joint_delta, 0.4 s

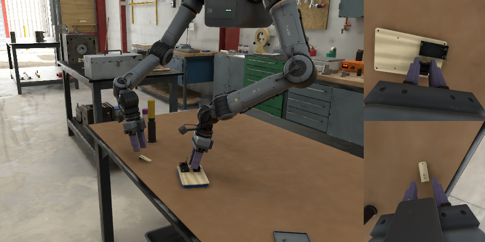R joints 30 7 -41 47 -62 -46 -33, 433 -68 56, -13 20 -97, 84 54 0, 38. L joints 1 37 -55 95 -18 -50 -123, 301 165 41, 24 -10 -97, -35 -94 1, 24. Torso joints 628. Base. Camera 944 1218 594, -47 -84 -29, -87 49 1

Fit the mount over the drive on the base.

R499500500501499500501500 L501500496495507504497515 B500500500
